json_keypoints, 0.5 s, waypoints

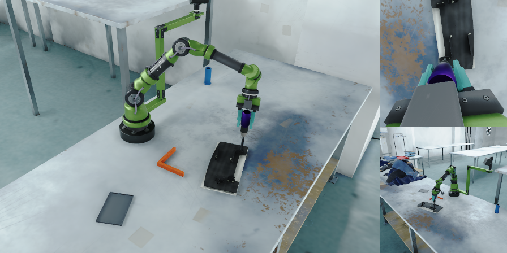R 481 155 168, 11 -29 -95, -93 -37 1, 42. Camera 996 -1009 1005, -47 68 -56, 81 58 3
{"arm": {"points": [467.8, 190.6, 282.3, 509.5, 166.7, 168.1, 452.2, 143.9, 168.5]}}

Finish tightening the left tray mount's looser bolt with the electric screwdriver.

{"arm": {"points": [467.8, 189.0, 279.5, 505.0, 163.3, 165.4, 456.9, 144.2, 165.8]}}
